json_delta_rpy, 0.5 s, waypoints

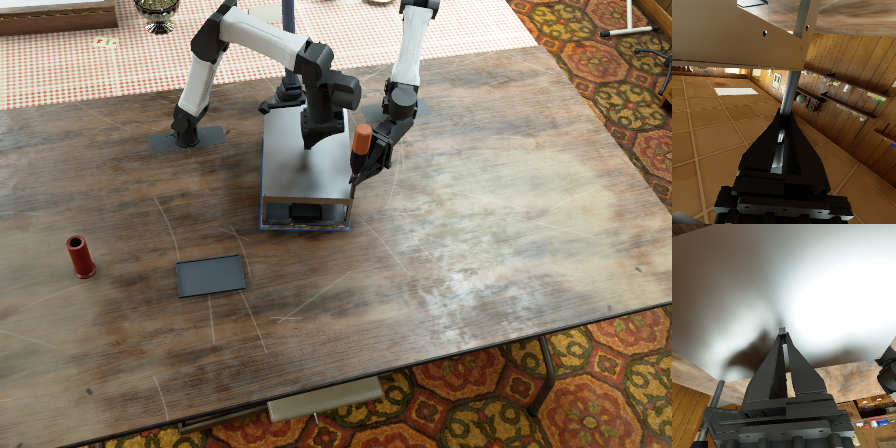R 277 -34 902, 1 18 -98, -97 25 3, 7. L 446 29 936, 60 -79 -11, 79 61 -3, 10. Camera 1401 -410 2071, -58 25 -78, 29 95 9

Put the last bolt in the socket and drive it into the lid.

{"right": {"position": {"x": -0.8, "y": -0.5, "z": -1.5}, "rotation": {"roll": -0.1, "pitch": 0.2, "yaw": 0.0}, "grip": 0.00}, "left": {"position": {"x": -0.6, "y": -1.1, "z": -0.1}, "rotation": {"roll": -0.2, "pitch": -0.5, "yaw": -0.5}, "grip": 0.00}}
